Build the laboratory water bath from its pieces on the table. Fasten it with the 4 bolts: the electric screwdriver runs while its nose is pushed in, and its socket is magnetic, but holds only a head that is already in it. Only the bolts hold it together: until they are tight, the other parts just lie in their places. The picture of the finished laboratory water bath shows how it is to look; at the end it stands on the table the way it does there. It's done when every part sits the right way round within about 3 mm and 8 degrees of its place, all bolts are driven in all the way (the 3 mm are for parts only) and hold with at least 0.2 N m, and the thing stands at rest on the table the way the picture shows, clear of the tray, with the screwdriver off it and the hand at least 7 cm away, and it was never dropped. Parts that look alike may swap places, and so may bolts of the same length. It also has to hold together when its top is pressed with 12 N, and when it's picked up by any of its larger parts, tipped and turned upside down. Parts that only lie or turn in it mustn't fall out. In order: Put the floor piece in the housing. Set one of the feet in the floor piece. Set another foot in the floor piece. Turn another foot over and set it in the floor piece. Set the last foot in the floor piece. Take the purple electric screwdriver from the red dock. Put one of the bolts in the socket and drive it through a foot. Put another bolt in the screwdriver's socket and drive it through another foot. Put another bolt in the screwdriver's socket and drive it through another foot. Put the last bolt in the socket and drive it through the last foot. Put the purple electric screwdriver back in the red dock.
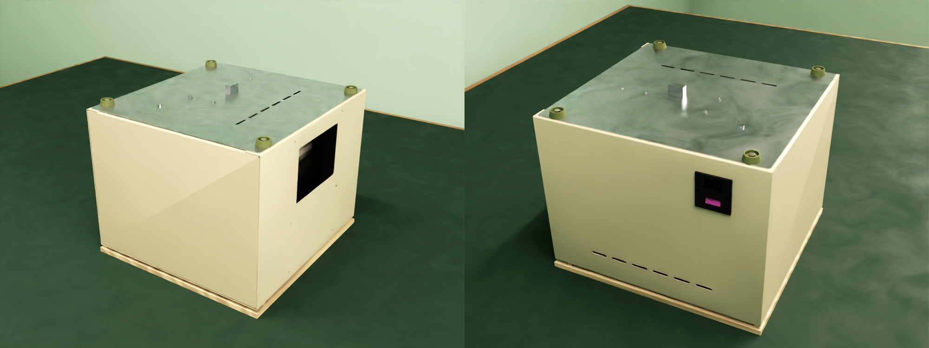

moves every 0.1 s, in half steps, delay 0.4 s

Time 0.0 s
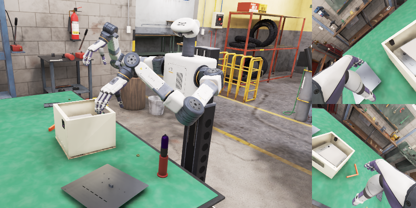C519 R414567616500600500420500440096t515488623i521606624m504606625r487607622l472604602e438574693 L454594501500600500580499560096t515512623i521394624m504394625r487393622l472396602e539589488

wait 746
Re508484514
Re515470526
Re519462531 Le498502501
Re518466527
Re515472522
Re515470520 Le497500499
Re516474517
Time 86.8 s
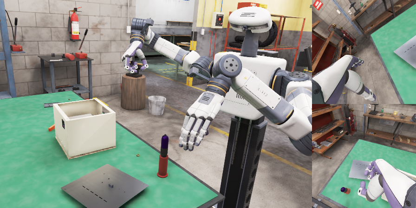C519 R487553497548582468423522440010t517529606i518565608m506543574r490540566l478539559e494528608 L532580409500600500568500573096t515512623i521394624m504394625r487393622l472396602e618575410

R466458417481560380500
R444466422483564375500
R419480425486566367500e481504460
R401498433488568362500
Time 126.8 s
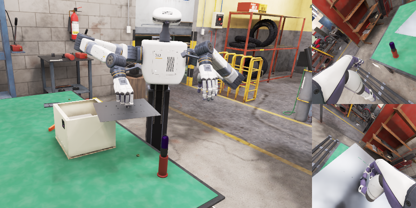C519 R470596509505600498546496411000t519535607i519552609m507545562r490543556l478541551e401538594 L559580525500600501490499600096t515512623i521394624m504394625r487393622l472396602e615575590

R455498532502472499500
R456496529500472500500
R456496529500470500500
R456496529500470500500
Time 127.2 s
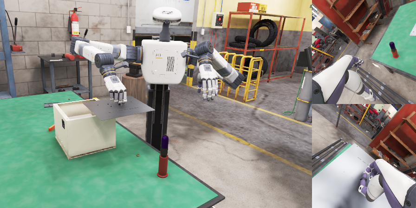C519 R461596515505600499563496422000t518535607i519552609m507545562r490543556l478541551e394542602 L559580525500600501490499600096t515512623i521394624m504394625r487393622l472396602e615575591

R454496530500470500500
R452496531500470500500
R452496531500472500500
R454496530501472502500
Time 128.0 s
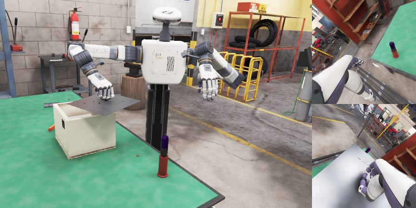C519 R443596527506600501588495453000t518535607i519552609m507545562r490543556l478541551e387549612 L559580525500600501490499600096t515512623i521394624m504394625r487393622l472396602e615575591

R454496530502472499500
R456494529500472500500
R458494530500472500500
R459496532501470502500
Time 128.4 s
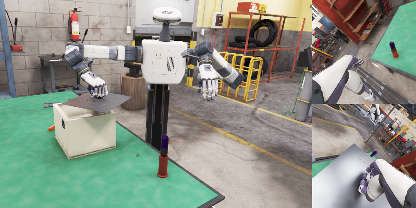C519 R434596533505600501596495472000t518535607i519552609m507545562r490543556l478541551e385550614 L559580525500600501490499600096t515512623i521394624m504394625r487393622l472396602e615575591

R456496529501470502500
R454498525500472500500
R453496524500472500500
R457498526500470500500
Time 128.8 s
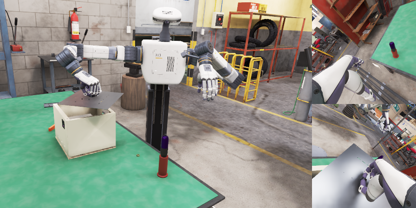C519 R425595539506600502600495492000t518535607i519552609m507545562r490543556l478541551e384551616 L559580525500600501490499600096t515512623i521394624m504394625r487393622l472396602e615575591

R461498527501470502500
R468502526501472502500
R475504519501472502500
R486510512500470500500
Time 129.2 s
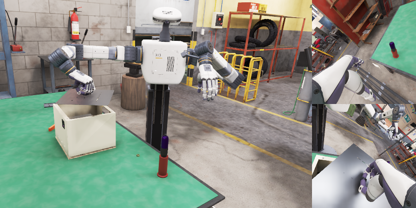C519 R415595544505600503599495512000t518535607i519552609m507545562r490543556l478541551e384551616 L559580525500600501490499600096t515512623i521394624m504394625r487393622l472396602e615575591

R493514505502470499500e512494478
R499518503502472499500
R502522499500474500500
R503534501501476502500
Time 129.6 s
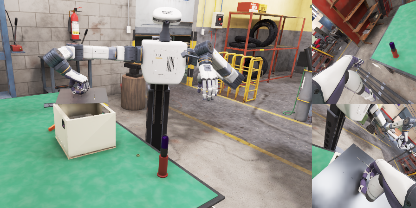C519 R409596549504600504595495532000t518535607i519552609m507545562r490543556l478541551e385552615 L559580525500600501490499600096t515512623i521394624m504394625r487393622l472396602e615575591

R503536501501482502500
R503536501500490500500
R503530501
R501528502
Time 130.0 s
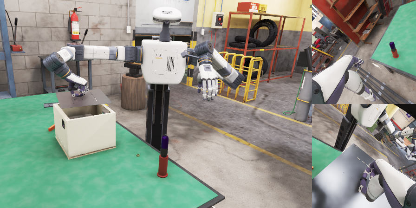C519 R409601549504600505587494549000t518535607i519552609m507545562r490543556l478541551e387552611 L559580525500600501490499600096t515512623i521394624m504394625r487393622l472396602e615575591

R501516502
R501506502
hold
hold
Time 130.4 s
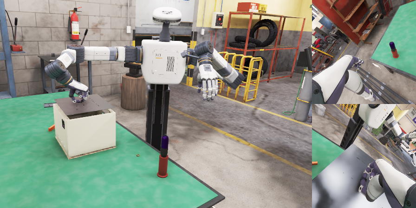C519 R409609549504600505583494555000t518535607i519552609m507545562r490543556l478541551e388554609 L559580525500600501490499600096t515512623i521394624m504394625r487393622l472396602e615575591

hold
hold
hold
hold
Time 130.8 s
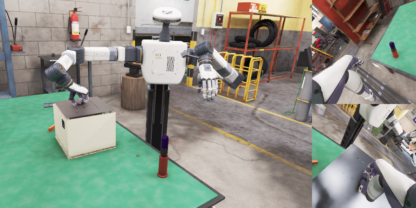C519 R409611550504600505583494555000t518535607i519552609m507545562r490543556l478541551e388554609 L559580525500600501490499600096t515512623i521394624m504394625r487393622l472396602e615575591

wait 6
Rt501522484
hold
hold
hold
Rt502522485
hold
hold
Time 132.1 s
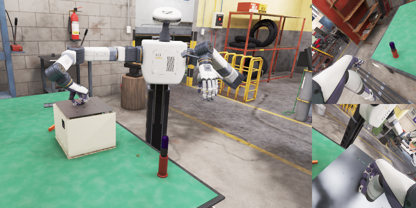C519 R409611549504600505583494555000t518535607i519552609m507545562r490543556l478541551e388554609 L559580525500600501490499600096t515512623i521394624m504394625r487393622l472396602e615575591

hold
hold
hold
hold
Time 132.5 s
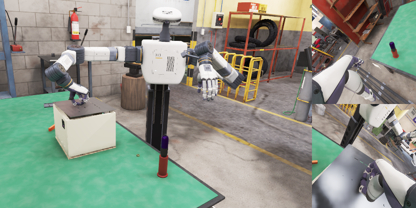C519 R409611550504600505583494555000t517535607i519552609m507545562r490543556l478541551e388554609 L559580525500600501490499600096t515512623i521394624m504394625r487393622l472396602e615575591

hold
hold
hold
hold
hold
hold
hold
hold
hold
hold
hold
Rt503522485
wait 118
Rt504522485
hold
hold
hold
hold
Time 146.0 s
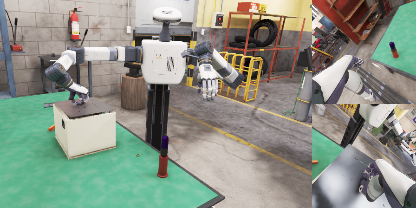C519 R409611549504600505583494555000t517535607i519552609m507545562r490543556l478541551e388554609 L559580525500600501490499600096t515512623i521394624m504394625r487393622l472396602e615575591

hold
hold
hold
hold
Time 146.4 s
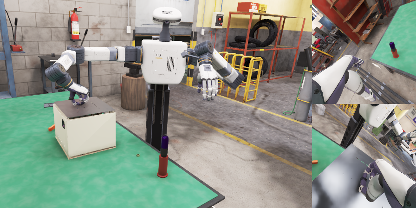C519 R409611549504600505583494555000t518535607i519552609m507545562r490543556l478541551e388554609 L559580525500600501490499600096t515512623i521394624m504394625r487393622l472396602e615575591

hold
hold
hold
hold
hold
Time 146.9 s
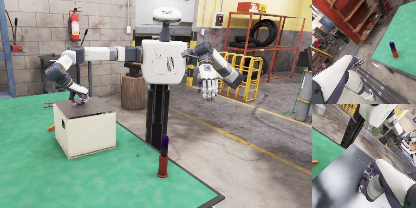C519 R409611549504600505583494555000t518535607i519552609m507545562r490543556l478541551e388554609 L559580525500600501490499600096t515512623i521394624m504394625r487393622l472396602e615575591

hold
hold
Rt502522485
hold
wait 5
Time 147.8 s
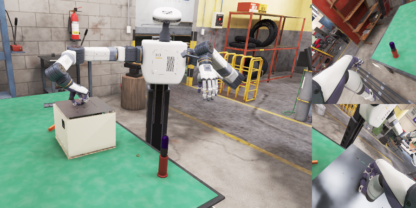C519 R409611549504600505583494555000t518535607i519552609m507545562r490543556l478541551e388554609 L559580525500600501490499600096t515512623i521394624m504394625r487393622l472396602e615575591

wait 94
R500498500498502501500
R499502498500504500500
R497506499500506500500
R500506500500506500500
R501506502
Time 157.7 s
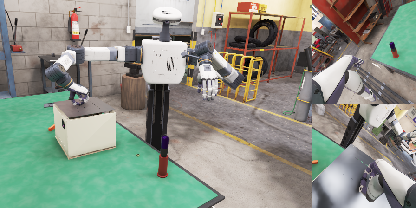C519 R409611549504600505584494555000t518535607i519552609m507545562r490543556l478541551e388554610 L559580525500600501490499600096t515512623i521394624m504394625r487393622l472396602e615575591

R501504502
R500506500
R500504500
R500502500
